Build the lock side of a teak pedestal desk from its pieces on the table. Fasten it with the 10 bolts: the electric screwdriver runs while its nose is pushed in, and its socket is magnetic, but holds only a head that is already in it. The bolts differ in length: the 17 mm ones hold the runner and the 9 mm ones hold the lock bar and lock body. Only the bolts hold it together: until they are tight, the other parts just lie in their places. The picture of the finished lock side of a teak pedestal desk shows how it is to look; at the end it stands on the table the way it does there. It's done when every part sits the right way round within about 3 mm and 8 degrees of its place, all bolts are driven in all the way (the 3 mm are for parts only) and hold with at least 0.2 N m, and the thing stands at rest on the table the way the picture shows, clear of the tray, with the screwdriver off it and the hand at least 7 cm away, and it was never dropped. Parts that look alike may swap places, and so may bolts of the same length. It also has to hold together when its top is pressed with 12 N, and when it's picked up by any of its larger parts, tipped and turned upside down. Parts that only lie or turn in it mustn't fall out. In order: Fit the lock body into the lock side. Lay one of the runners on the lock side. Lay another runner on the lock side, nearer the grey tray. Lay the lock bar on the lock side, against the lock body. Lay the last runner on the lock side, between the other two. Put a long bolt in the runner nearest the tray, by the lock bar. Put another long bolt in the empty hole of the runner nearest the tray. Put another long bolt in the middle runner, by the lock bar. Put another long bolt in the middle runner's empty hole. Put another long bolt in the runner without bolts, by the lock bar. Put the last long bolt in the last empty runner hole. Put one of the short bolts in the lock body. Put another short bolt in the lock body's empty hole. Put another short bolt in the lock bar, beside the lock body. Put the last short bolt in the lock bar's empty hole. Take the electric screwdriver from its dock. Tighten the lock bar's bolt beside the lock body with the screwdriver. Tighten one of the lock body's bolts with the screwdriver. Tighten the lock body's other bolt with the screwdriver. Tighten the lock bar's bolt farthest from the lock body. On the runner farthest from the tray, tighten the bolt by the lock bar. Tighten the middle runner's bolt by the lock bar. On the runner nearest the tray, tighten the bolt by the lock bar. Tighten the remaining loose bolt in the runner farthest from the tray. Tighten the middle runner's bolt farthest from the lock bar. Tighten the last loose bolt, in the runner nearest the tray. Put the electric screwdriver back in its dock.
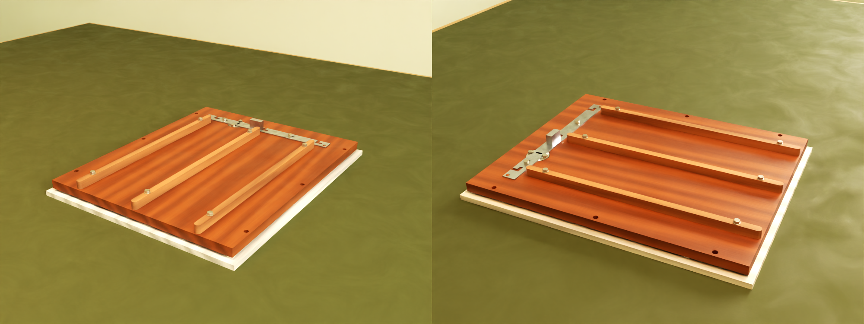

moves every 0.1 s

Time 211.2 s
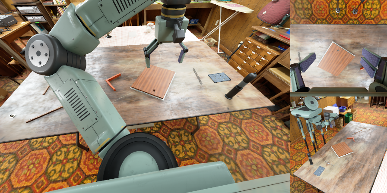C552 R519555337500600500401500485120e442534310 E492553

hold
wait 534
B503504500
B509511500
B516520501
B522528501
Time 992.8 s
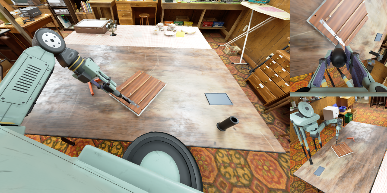C553 R455587331551586502585449513036e416564244 E519553

R501501501
hold
hold
R500500500
R501501499
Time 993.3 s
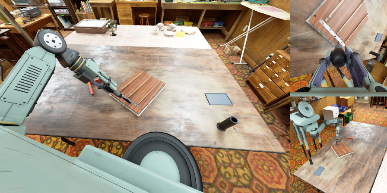C553 R455588332551586502585449513036e416564245 E519553

hold
R500500500
hold
hold
hold
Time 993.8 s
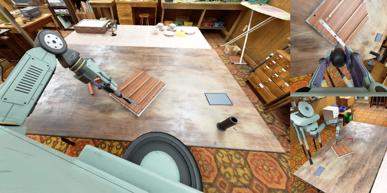C553 R456588332551586502585449513036e416565244 E519553

hold
hold
R500500500
R501501500
R501502500
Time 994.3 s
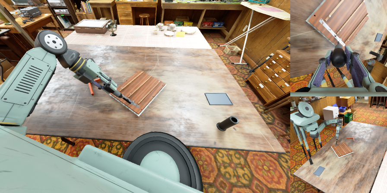C553 R456589332551586503585449513036e416565245 E519553

hold
R502502500
R502502500
hold
R501502500
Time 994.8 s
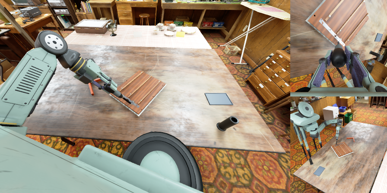C553 R456589332551586503585449513036e416565244 E519553

hold
hold
R502502500
hold
hold
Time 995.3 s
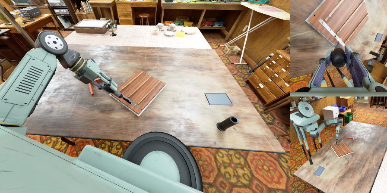C553 R456589332551586503585449513036e416565244 E519553

hold
hold
hold
hold
Re499505501
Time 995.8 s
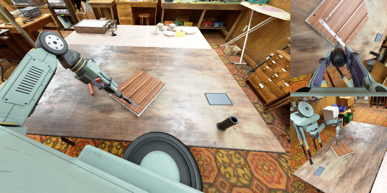C553 R456589332551586503585449513036e416565244 E519553

hold
hold
hold
R499500500
R498497500
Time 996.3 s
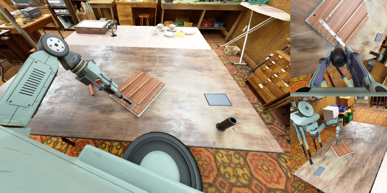C553 R456591332551586502585449513036e416568245 E519553

R497495500
R496492500
R496491500500500501500
R498490500500500502500
R507490499500500506500
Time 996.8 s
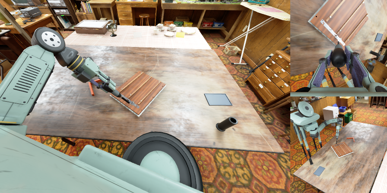C553 R454587331549587502586451513036e416565245 E519553

R516490498500500511500
R522491499500501514500
R523492499499501514500
R524493499499500514500
R525494498500500515500
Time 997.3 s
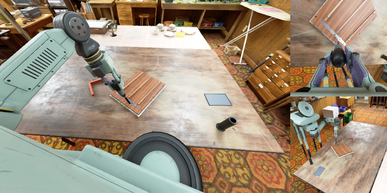C553 R466583331524597501596476513036e418551249 E519553

R526495498500500515500
R526496498499500515500
R522497499499500512500e509479522
R518498499500500510500e505493523
R510499499500500506500
